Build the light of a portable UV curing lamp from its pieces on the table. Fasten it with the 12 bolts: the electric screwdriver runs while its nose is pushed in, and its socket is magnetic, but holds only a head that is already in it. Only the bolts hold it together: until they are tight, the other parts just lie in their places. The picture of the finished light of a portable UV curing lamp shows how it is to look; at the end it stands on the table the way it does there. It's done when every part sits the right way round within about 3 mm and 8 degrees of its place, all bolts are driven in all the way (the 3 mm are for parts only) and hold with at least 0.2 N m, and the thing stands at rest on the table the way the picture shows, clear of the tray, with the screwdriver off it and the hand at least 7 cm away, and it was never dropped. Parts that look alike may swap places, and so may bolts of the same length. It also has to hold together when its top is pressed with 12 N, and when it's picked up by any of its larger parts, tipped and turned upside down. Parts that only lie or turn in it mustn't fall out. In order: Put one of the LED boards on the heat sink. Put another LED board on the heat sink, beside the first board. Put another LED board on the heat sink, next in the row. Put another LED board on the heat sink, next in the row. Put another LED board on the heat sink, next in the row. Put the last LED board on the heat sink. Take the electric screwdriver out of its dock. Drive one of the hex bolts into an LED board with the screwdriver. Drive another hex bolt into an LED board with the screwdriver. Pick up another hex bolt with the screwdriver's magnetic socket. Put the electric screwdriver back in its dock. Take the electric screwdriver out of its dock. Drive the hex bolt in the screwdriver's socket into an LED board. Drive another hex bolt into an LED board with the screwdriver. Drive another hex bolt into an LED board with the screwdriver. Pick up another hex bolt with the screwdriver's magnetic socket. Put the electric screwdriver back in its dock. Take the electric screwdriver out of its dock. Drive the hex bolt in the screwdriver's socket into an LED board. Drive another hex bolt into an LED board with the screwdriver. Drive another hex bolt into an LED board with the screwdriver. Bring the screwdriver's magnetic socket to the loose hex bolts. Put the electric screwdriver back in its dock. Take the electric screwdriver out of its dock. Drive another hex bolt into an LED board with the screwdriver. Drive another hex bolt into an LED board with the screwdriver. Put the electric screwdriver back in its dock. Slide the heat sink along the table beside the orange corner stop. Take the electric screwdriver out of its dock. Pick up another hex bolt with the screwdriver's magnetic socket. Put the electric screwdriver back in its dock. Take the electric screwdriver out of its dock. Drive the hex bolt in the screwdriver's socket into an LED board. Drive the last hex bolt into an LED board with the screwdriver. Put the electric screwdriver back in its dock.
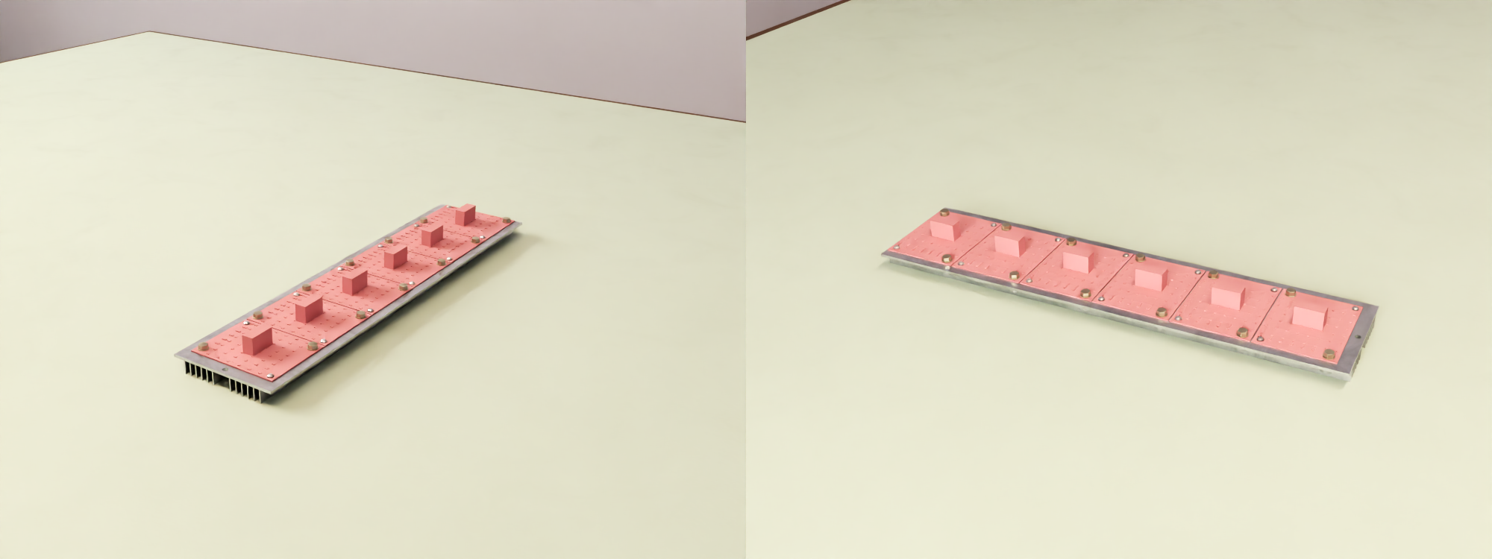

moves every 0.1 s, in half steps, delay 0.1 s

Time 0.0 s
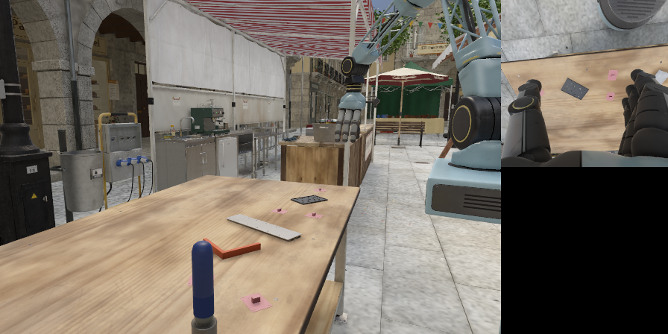C509 R606523597500600500448500415152t500408676i530590678m500590678r470590678e648393509

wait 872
B507500500
B521500500
B532500499
R496502502 B532500499
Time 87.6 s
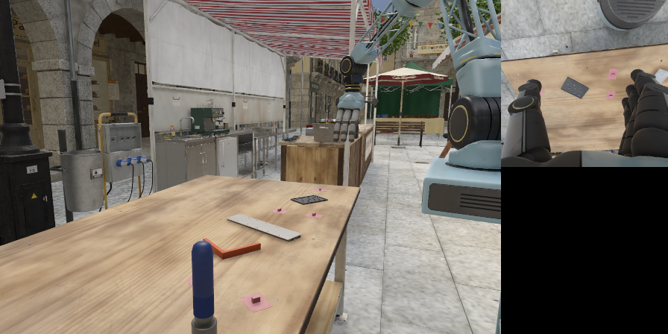C509 R603523599499600500447500415152t500408676i530590678m500590678r470590678e645393510

B521500499
R504498498
hold
hold
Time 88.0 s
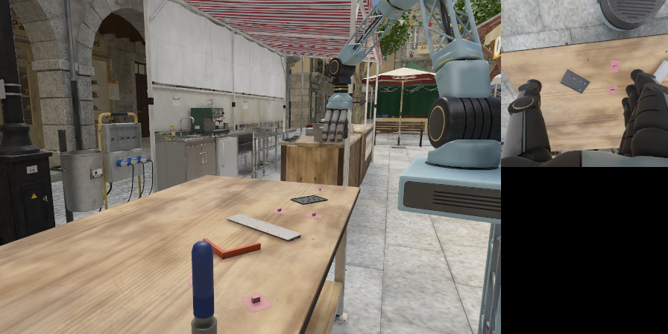C509 R595523604500600500447500415152t500408676i530590678m500590678r470590678e637393515

hold
hold
hold
hold
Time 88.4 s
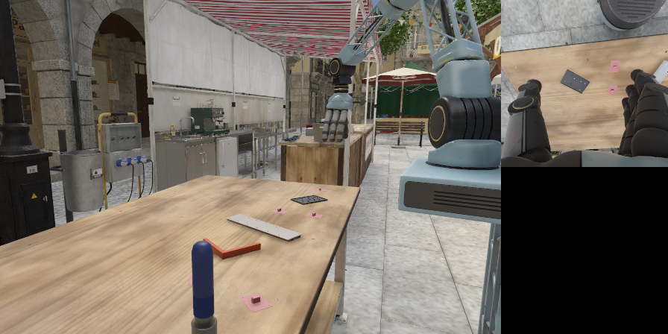C509 R595523604500600500447500415152t500408676i530590678m500590678r470590678e637393515

hold
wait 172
Ri500507497r500507497
Ri500517491r500517491
Ri500523487r500523487
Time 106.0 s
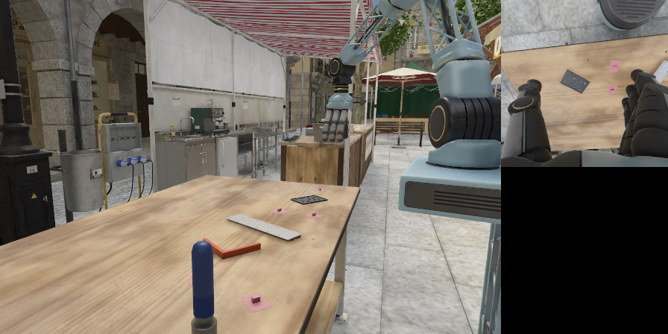C509 R595523604500600500447500415152t500408676i530591678m500590678r470591678e637393515

Ri500522486r500522486
Ri500516489r500516489
Ri500511492r500511492
Ri500507495r500507495
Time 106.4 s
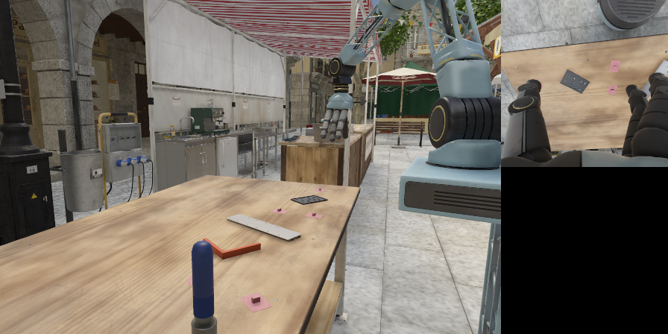C509 R595523604500600500447500415152t500407676i530616663m500590678r470616663e637393515

Ri500505496r500505496
hold
hold
Ri500501499r500501499
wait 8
R498502499500502500500
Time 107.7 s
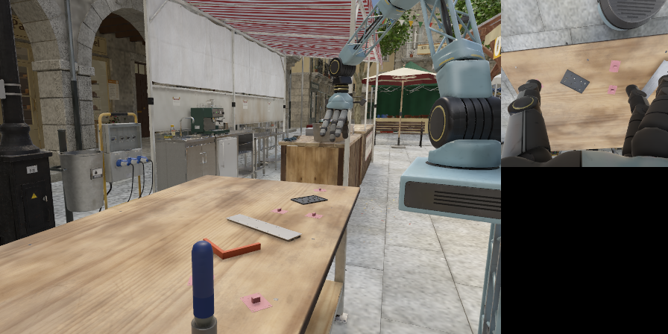C509 R595523604500600500447500415152t500407676i530625657m500590678r470625657e637393515

R496504499500504500500t500501500m500499500
R483518496498512499500t500505500m500495500
R470534495497524498500t500506500m500494500
R454554494497536498500t500508500m500492500
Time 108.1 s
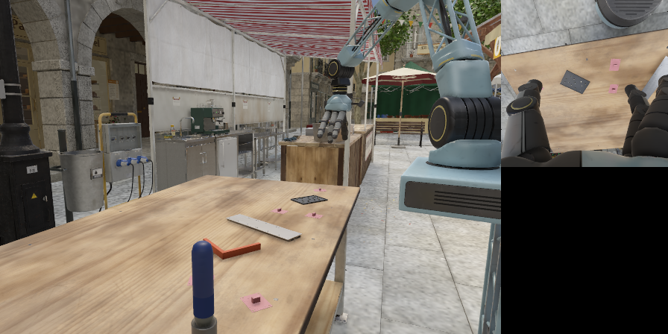C509 R592526603500600499442499419152t500411676i530625657m500587679r470625657e636394517

R443566491495546497500t500509500m500492500
R436574489494552498500t500510500m500490500
R433578489494554498500t500509499m500490499
R437578487493554500500t500507499m500490499
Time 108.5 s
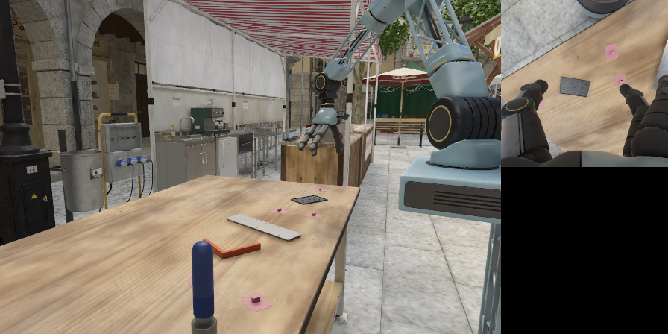C509 R580541602501600495417498445131t500421677i530625657m500575679r470625657e628399526

R439576487494554501500t500506499m500490499
R438576488494556501500t500506500m500490500
R436576489494556501500t500507500m500489500
R434576488493554503500t500508500m500488500
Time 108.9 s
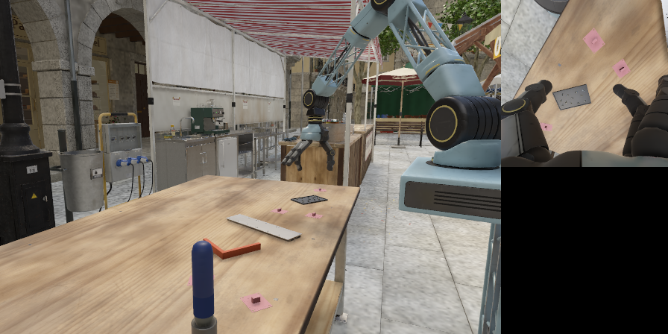C509 R566558599498599489401496484111t500428676i530625657m500563678r470625657e617408537

R433576485495554504500t500509500m500488500
R433576485497554505500t500509500m500488500
R432576487496554507500t500509500m500488494
R431568485496550507500t500509500m500488489
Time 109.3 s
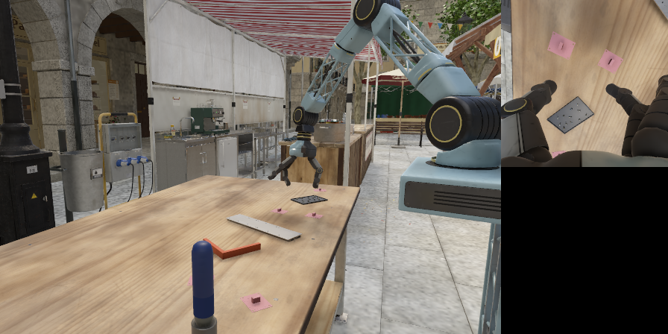C509 R552574596491599487403495525088t500437676i530625657m500549678r470625657e606417544

R431556485497546505500t500509500m500489485
R436538484498536506500t500509500m500490488
R448522488499526504500t500509498m500490493
R470510495501514503500t500510493m500490497
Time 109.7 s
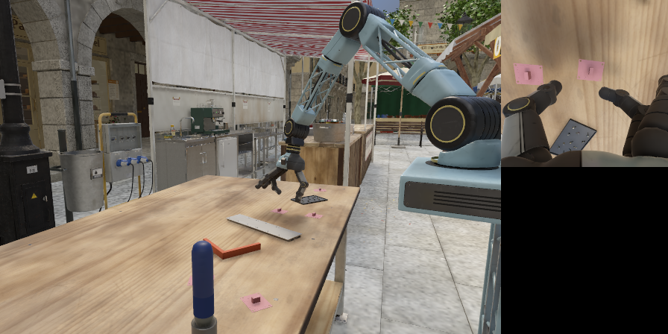C509 R537585593484598488416493554063t500447676i530625657m500534662r470625657e595425548

R483504496t500511488m500491499
R497500498501502503500t500511484
R500500500t500511488m500495500
Rt500509493m500495500
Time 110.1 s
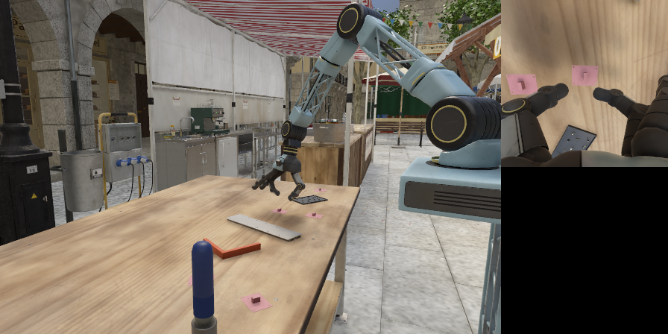C509 R534586592483598489419492558039t500462663i530625657m500524660r470625657e593426548

Rt500507498
Rt500506500
Rt500505500
Rt500507500
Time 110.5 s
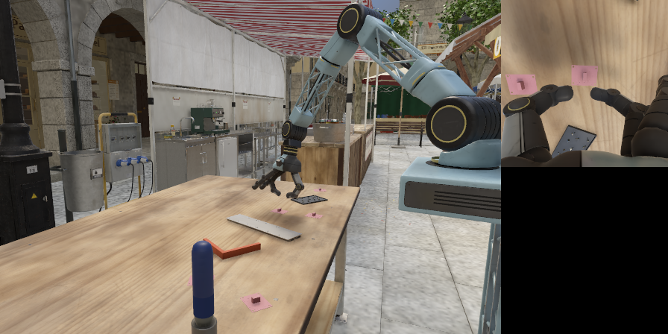C509 R534586592482598489419492558027t500470658i530625657m500520660r470625657e593427548

hold
Rt500505500
Rt500500499m500499500
Rt500502499i500497503m500495498r500497503
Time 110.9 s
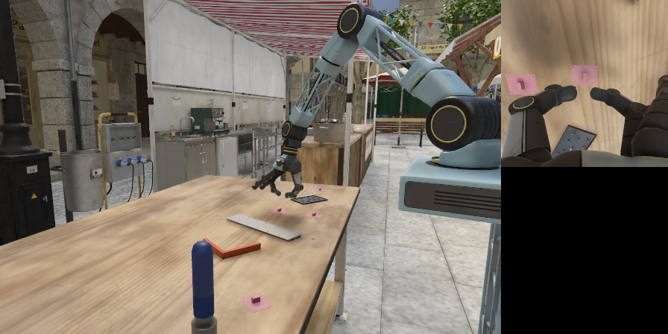C509 R534586592482598489419492558021t500476658i530625657m500520660r470625657e593427548

Rt500504498i500493506m500491496r500493506
Rt500506497i500493506m500491495r500493506
Rt500501501i500502498m500504502r500502498
Rm500507503
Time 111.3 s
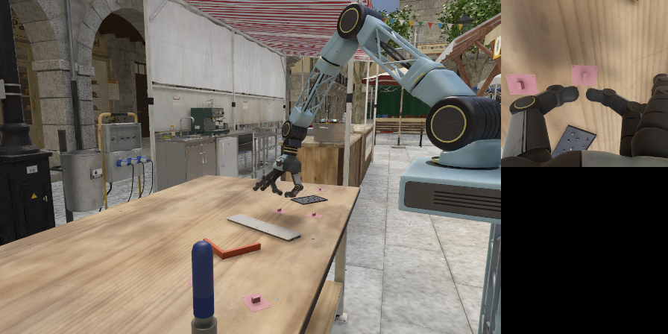C509 R534586592482598489419492558009t500479656i530619662m500512656r470619662e593427548

hold
Rt500499501
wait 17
R498502499
R495506497
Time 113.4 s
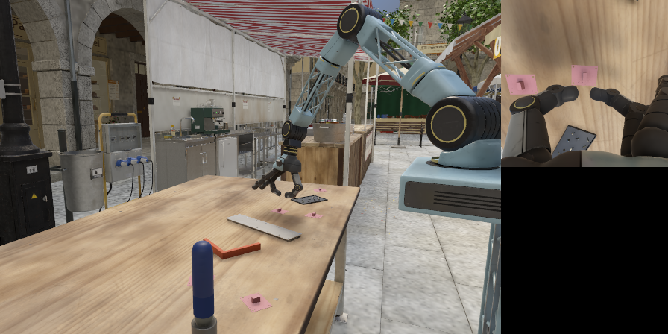C509 R534586592482598489419492558018t500478658i530624657m500519660r470624657e593427548

R490522493
R487538491
R487546491
R488542492
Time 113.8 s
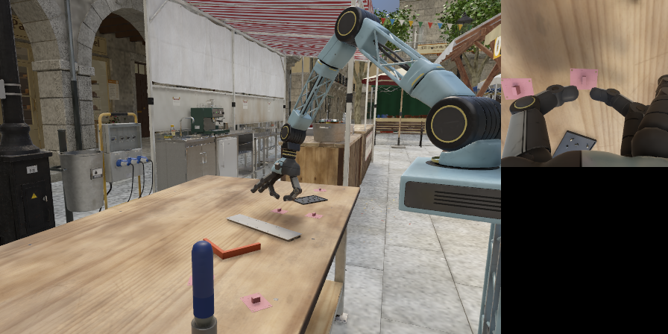C509 R532591591482598489419492558018t500478658i530624657m500519660r470624657e591430550

R493534496
R498524496
R501514498
R500506500
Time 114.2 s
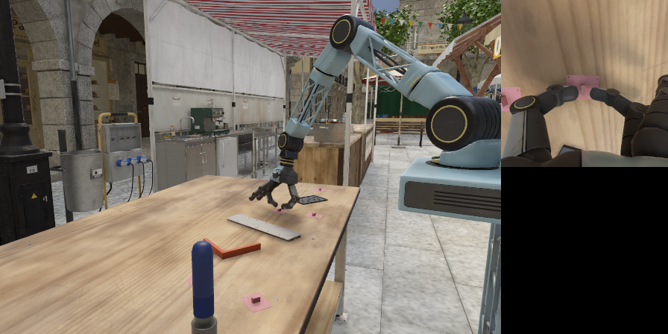C509 R531599590483598489419492558018t500478658i530624657m500519660r470624657e588435553

hold
Rt500503500m500499501
Rt500506500m500496501
Rm500495500
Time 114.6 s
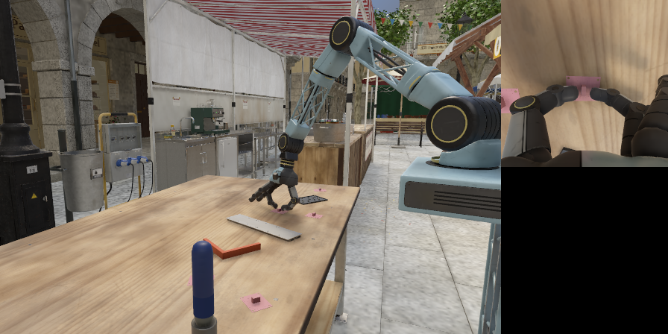C509 R531599590482598489419492558018t500478658i530624657m500519660r470624657e588435553

Rt500505500m500494500
Rt500504500m500494500
Rt500503500m500495500
Rt500504500m500494500
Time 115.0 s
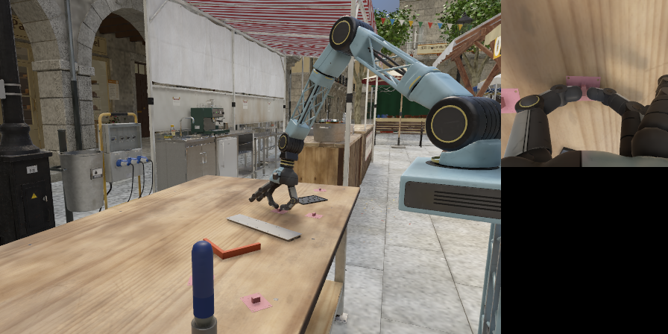C509 R531599590482598489419492558006t500484658i530624657m500513660r470624657e588435553

Rt500504500
Rt500500499m500498499
Rt500502497i500497503m500495496r500497503
Ri500494505r500494505
